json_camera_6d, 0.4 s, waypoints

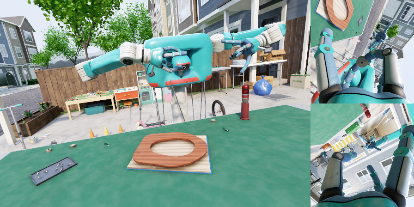R 103 -182 688, 98 7 17, 7 -100 0, 38, tips 0 -26 123, 96 0 109, 0 26 123, -96 0 109. L 350 -215 745, -89 46 -3, -4 -15 -99, 19, tips 0 17 111, 83 0 118, 0 -15 111, -85 0 118. Base. Camera 382, -12 -96 -25
{"right": {"position": [0.103, -0.182, 0.688], "rotation": [-0.169, -0.011, 0.986, 0.070, -0.998, 0.001], "gripper": 0.038, "thumb": [0.000, -0.026, 0.123], "index": [0.096, 0.000, 0.109], "middle": [0.000, 0.026, 0.123], "ring": [-0.096, 0.000, 0.109]}, "left": {"position": [0.350, -0.215, 0.745], "rotation": [0.462, 0.874, -0.150, -0.043, -0.146, -0.988], "gripper": 0.019, "thumb": [0.000, 0.017, 0.111], "index": [0.083, 0.000, 0.118], "middle": [0.000, -0.015, 0.111], "ring": [-0.085, 0.000, 0.118]}, "base": [0.000, 0.000, 0.000]}

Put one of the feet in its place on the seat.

{"right": {"position": [0.153, -0.177, 0.694], "rotation": [-0.117, 0.020, 0.993, -0.130, -0.992, 0.005], "gripper": 0.038, "thumb": [0.000, -0.026, 0.123], "index": [0.096, 0.000, 0.109], "middle": [0.000, 0.026, 0.123], "ring": [-0.096, 0.000, 0.109]}, "left": {"position": [0.266, -0.219, 0.710], "rotation": [0.244, 0.969, -0.042, 0.086, -0.065, -0.994], "gripper": 0.005, "thumb": [0.000, 0.014, 0.109], "index": [0.083, 0.000, 0.118], "middle": [0.000, -0.011, 0.109], "ring": [-0.088, 0.000, 0.114]}, "base": [0.000, 0.000, 0.000]}
